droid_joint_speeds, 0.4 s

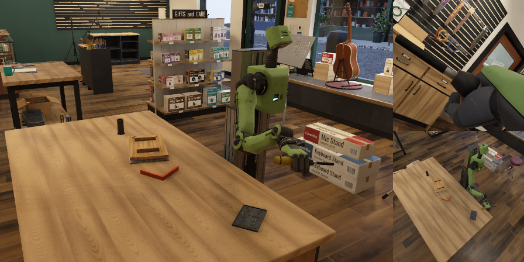R joints 37 28 86 -55 19, 709 -425 181, 51 -28 -81, 76 -29 58, 0, tips 35 63 103, 20 37 69, 5 36 68, -9 33 62. Torso joints 586. Base. Camera 1438 -1302 750, -80 49 -34, 51 86 1

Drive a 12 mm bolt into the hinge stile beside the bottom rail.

[0.18, -0.08, -0.16, -0.29, -0.73, 1.00, 0.000, 0.000, 0.000, 0.000, 0.000, 0.000, 0.000, 0.000, 0.000, 0.000, 0.000, 0.000, 0.000, 0.000, 0.000, 0.000]
